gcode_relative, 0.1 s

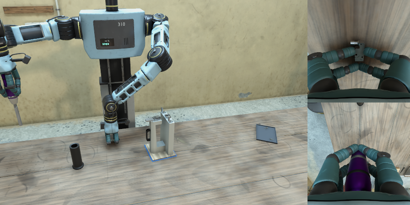R 491 -398 362, 1 2 -100, 100 0 1, 0, tips 20 -7 130, 19 5 131, -19 9 129, -19 -9 129. L 363 -72 -7, -2 -5 -100, 100 7 -2, 11, tips 19 15 108, 19 -13 108, -19 -6 107, -19 6 107. Base. Camera 1328 -73 709, -87 19 -46, 22 98 0

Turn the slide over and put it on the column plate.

T2 G91 G1 X0.2 Y0.1 Z1.2 A0.0 B0.0 C0.0 S0.0
